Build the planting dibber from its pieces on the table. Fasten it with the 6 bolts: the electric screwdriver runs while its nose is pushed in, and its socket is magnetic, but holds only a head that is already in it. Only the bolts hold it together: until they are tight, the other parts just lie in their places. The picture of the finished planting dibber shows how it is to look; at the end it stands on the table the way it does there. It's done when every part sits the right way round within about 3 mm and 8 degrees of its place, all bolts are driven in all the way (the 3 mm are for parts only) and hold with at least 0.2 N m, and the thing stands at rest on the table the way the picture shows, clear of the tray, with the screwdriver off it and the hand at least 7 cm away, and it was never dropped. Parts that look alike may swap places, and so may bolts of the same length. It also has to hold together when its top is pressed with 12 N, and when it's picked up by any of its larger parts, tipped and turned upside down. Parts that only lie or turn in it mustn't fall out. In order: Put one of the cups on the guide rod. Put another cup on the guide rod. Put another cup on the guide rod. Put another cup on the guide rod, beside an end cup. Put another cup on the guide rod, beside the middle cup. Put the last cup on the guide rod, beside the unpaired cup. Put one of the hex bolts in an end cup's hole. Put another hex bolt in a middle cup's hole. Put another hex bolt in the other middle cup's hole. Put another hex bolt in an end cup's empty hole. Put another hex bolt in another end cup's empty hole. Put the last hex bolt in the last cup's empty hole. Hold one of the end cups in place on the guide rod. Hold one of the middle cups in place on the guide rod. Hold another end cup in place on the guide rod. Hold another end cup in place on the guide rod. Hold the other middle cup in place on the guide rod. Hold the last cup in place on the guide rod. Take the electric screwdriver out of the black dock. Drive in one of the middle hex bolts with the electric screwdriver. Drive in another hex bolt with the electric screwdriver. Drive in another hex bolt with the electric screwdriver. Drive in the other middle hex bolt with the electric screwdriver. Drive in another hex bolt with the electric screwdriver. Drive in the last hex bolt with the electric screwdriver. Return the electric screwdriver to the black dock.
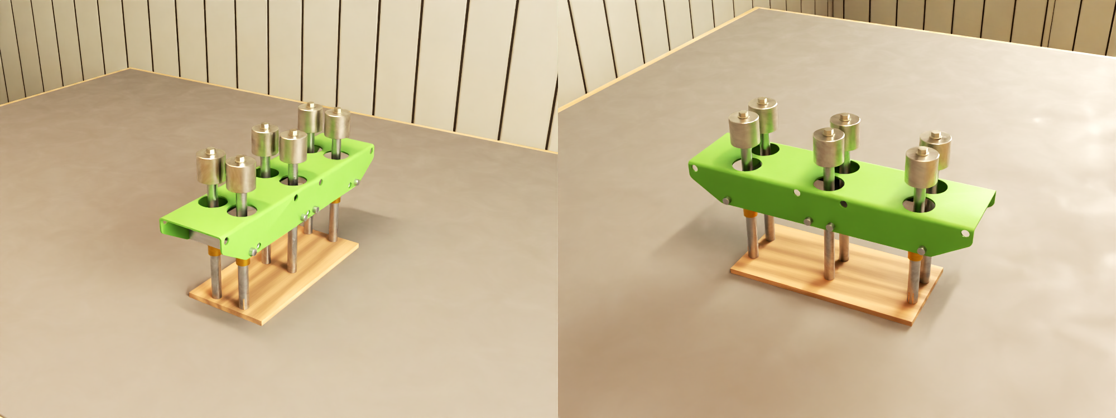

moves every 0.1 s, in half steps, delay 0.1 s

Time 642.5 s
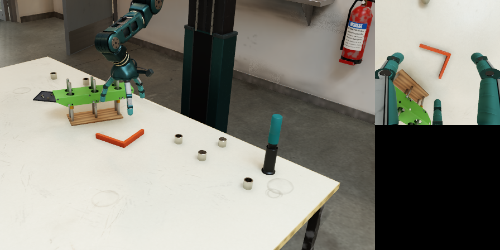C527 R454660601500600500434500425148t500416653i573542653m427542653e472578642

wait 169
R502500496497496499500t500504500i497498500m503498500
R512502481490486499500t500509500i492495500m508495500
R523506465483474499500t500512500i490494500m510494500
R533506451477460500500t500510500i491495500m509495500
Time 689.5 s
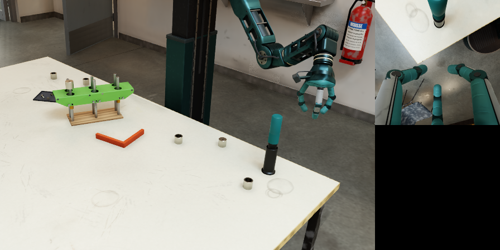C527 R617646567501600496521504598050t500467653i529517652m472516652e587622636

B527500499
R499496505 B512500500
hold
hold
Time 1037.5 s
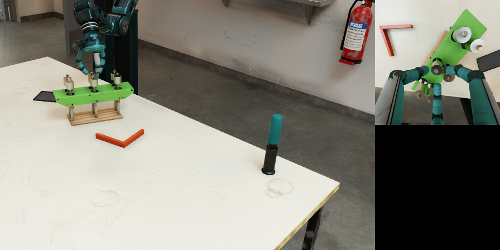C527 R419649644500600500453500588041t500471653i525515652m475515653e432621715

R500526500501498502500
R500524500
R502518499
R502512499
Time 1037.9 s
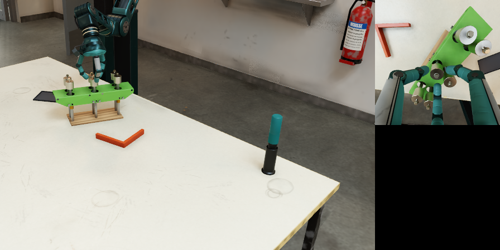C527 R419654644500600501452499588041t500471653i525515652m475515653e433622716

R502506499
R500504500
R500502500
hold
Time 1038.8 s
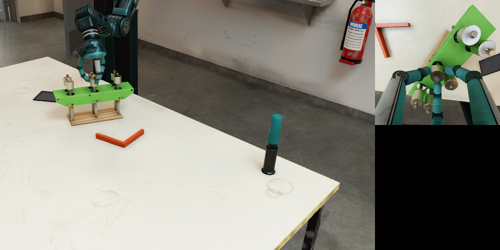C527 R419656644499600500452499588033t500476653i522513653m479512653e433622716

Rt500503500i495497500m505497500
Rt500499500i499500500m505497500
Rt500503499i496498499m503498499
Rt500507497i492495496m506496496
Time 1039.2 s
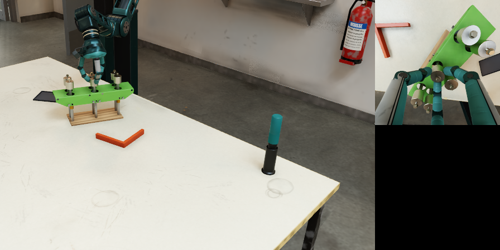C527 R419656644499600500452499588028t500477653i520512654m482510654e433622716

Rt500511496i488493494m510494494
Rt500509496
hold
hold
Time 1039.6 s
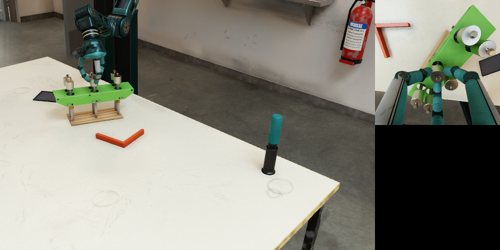C527 R419656644499600500452499588025t500479652i519511653m483510652e433622716

hold
hold
hold
Rt500508497
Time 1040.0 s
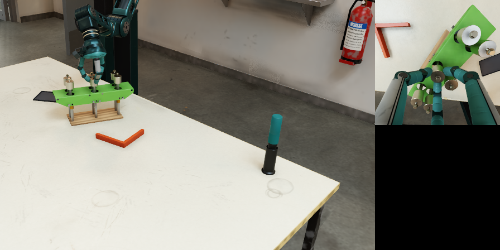C527 R419656644500600500452499588025t500479652i519511653m483510652e433622716

Ri489493495
Ri489493495
Ri489493495
Ri489493495
Ri489493495
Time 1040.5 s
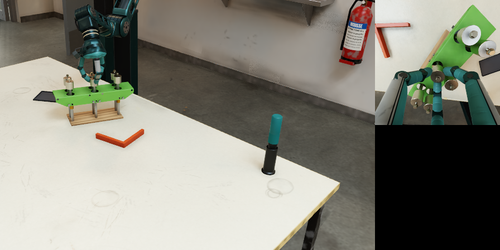C527 R419656644499600500452499588025t500479652i519511653m483510652e433622716

Ri489493495
Ri489493495
Ri489493495
Ri489493495
Ri490493495
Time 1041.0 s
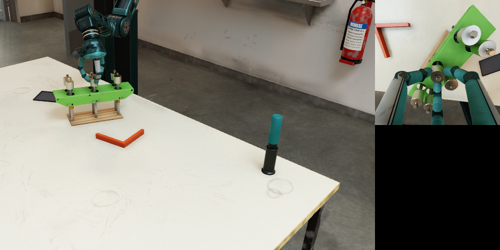C527 R419656644499600500452499588025t500479652i519511653m483510652e433622716

Ri490493495
Ri490493495
Ri490493495m509494496
Ri490493495
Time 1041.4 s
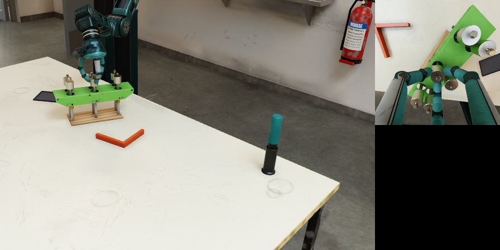C527 R419656644499600500452499588025t500479652i519511653m483510652e433622716

Ri490492495
Ri490492495
Ri490492495
Ri490492495
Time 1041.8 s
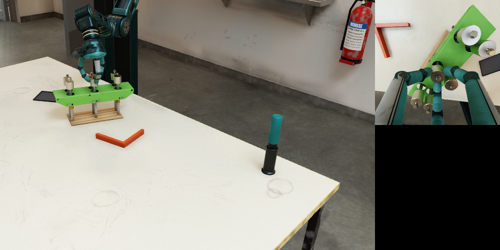C527 R419656644499600500452499588025t500479652i519511653m483510652e433622716

R500498500i490492495
Ri490492495
Ri490492495
R500498500i490492495
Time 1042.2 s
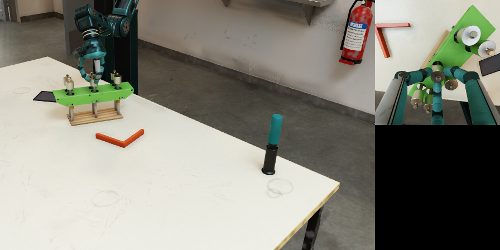C527 R419656644499600500452499588025t500479652i519511653m483510652e433622716

R499498498i490492495
Ri490492495
R502500499i490492495
R504500500i490492495
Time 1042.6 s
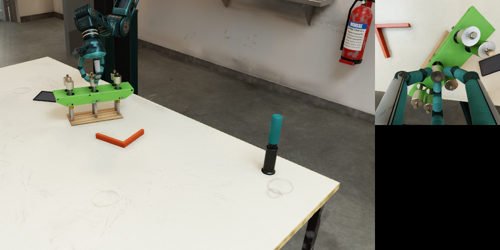C527 R419656643500600500452499588025t500479652i519511653m483510652e433622716

R505500501i490492495
R502500503i490492495
R500500504i490492495
R498500504i490492495
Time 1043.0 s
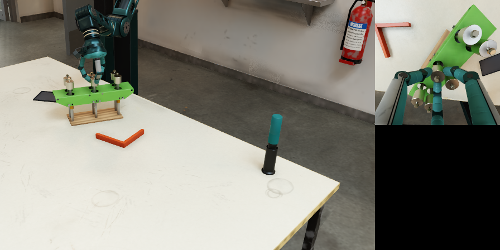C527 R420656644499600500452499588025t500479652i519511653m483510652e433622716

R497498502i490492495
R496498500i490492495m509494495
Ri490492495m509494495
R499498498i490492495m509494495
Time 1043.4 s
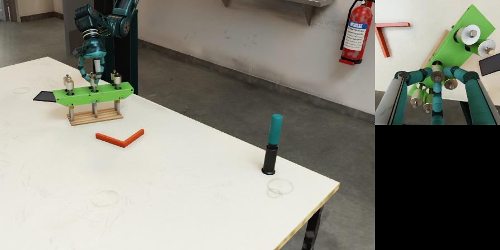C527 R419656644500600500452499588025t500479652i519511653m483510652e433623716

R501498497i490492495
R502498496i490492495
Ri490492495
R503500501i490491495m509494496
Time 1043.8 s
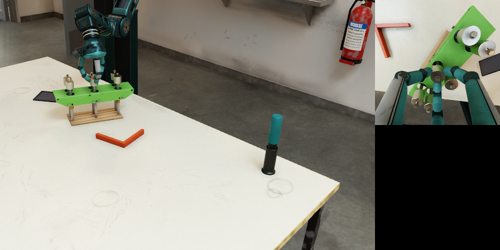C527 R419655643499600500452499588025t500479652i519511653m483510652e433622716

Ri490491495m509494496
R499500503i490491495m509494496
R499500503i490491495m509494496
R498502501i490491495
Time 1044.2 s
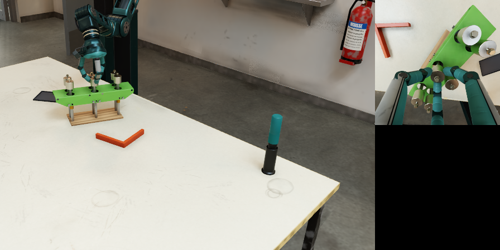C527 R420656644499600500452499588025t500479652i519511653m483510652e433622716

Ri490491495
Ri490491495
Ri490491495
Ri490491495
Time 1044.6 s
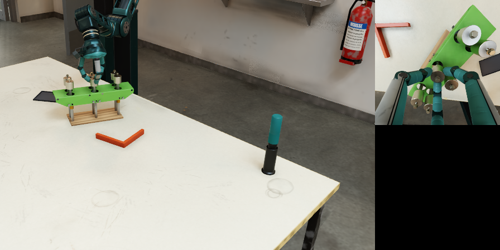C527 R419656644499600500452499588025t500479652i519511653m483510652e433622716

Ri490491495
Ri490491495
Ri490491495
Ri490491495m509494496
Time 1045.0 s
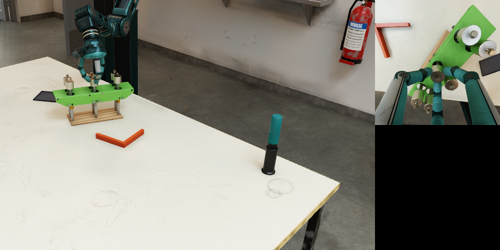C527 R419656644499600500452499588025t500479652i519511653m483510652e433622716

Ri490491495
Ri490491495m509494496
Ri490491495
Ri490491495
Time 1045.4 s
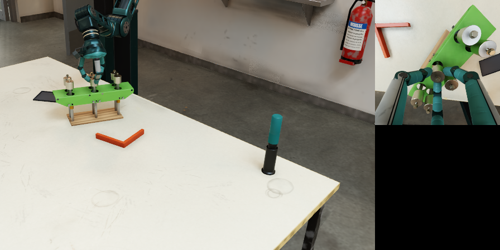C527 R419656644499600500452499588025t500479652i519511653m483510653e433622716

Ri490491495
Ri490491495m509494496
Ri490491495m509494496
Ri490491495m509494496
Ri490491495m508494496
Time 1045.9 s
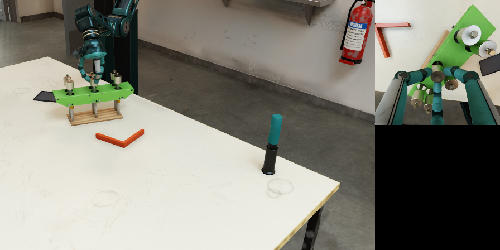C527 R419656644499600500452499588025t500479652i519511653m483510653e433622716

Ri490491495m508494496
Ri490491495m508494496
Ri490491495m508494496
Ri490491495m508494496
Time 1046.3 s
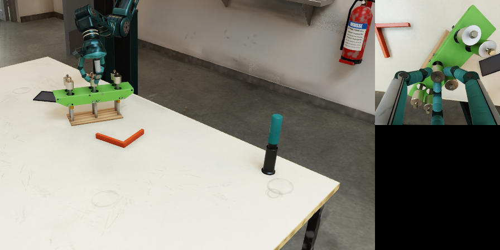C527 R419656644499600500452499588025t500479652i519511653m483510653e433622716

Ri490491495m508494496
Ri490491495m508494496
Ri490491495m508494496
Ri490491495m508494496
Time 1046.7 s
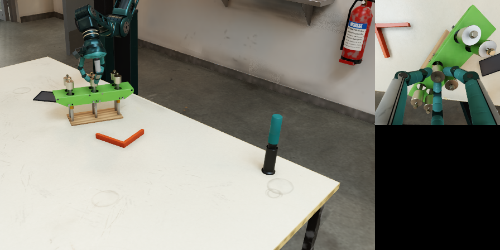C527 R419656644499600500452499588025t500479652i519511653m483510653e433622716

Rt500507498i492493496m507495497
Rt500503499i497497499m503498499
Rt500499500i501500500m499500500
Rt500499500m499501500
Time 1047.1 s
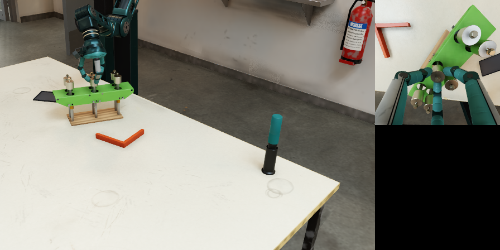C527 R419656644499600500452499588026t500479653i519511653m483510653e433622716

R498502501t500498500i501501500m498501500
Rt500498500i502501500m498501500
Rt500495500i504502500m495503500
Rt500494499i505503499m494504499
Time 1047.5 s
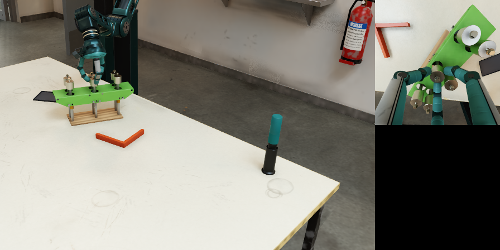C527 R419656644499600500452499588030t500476653i521512653m481511653e433623716

hold
Rt500498500i502501500m497502500
hold
hold
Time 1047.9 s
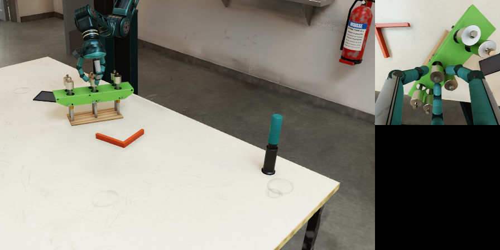C527 R419656644499600500452499588042t500470653i526515653m475515653e433623716

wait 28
R500498500
R500486500
R500472500
R497460499
R496454500
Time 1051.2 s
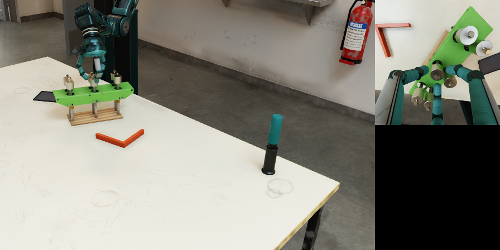C527 R419653644499600500452499588042t500471653i526515653m474515653e433622716

R479448492502504499500
R458446481502510499500
R437468470500514500500
R424500464500518500500
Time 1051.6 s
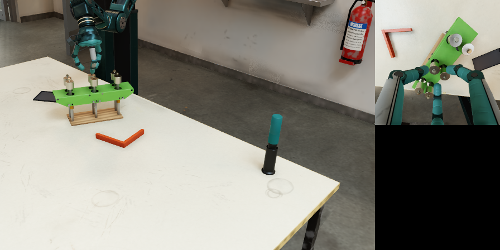C527 R415642642500600501455499589042t500471653i526515653m474515653e429615711

R429522468500518500500
R443530476498514501500
R463530485498508501500
R480526491498504501500
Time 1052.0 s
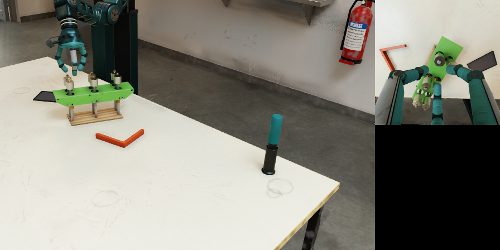C527 R400645635501600501466499594042t500471653i526515653m475515653e422607708

R492516495
R499506498
hold
hold
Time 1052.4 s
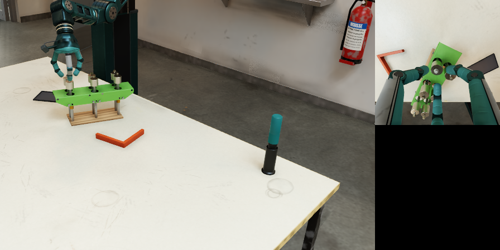C527 R397649634500600501467499595042t500471653i526515653m475515653e421605708

hold
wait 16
R500502500
R500516500498502501500
R500528500
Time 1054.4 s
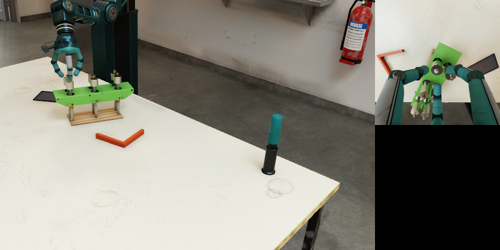C527 R398649634500600501467499594042t500471653i526515653m475515653e421606708

R500530500
R500522500
R500514500
R500508500
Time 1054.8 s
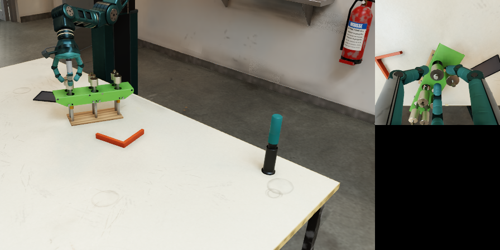C527 R398655634500600500468500595042t500471653i526515653m475515653e422608709

R500504500
hold
R500502500
Rt500504500i496498500m503498500
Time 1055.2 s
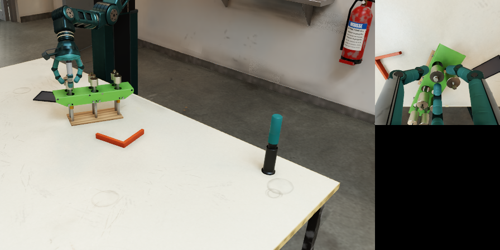C527 R397656634500600500468500595042t500471653i526515653m475515653e422608709

Rt500506500i495497500m505497500
Ri495497500
Rt500506500i495497500m505497500
Rt500506500i495497500m505497500
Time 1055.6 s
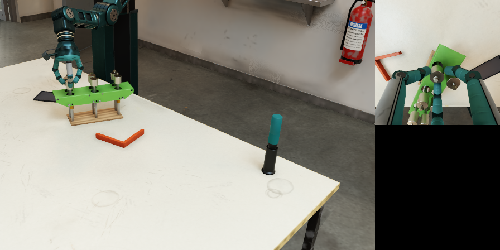C527 R397656634500600500468500595033t500476653i522512653m478513653e422608709

Rt500501500i495497500m505497500
Rt500502499i497499499m502499499
Rt500505498i493496497m506497497
R500500500t500509496i490494494m509495495
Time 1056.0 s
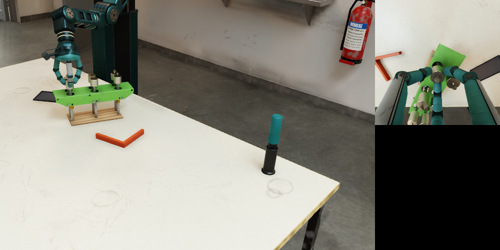C527 R397656634500600500468500595027t500478653i519511654m481511653e422608709

Rt500510496i489494494m510494495
Rt500509496
hold
hold
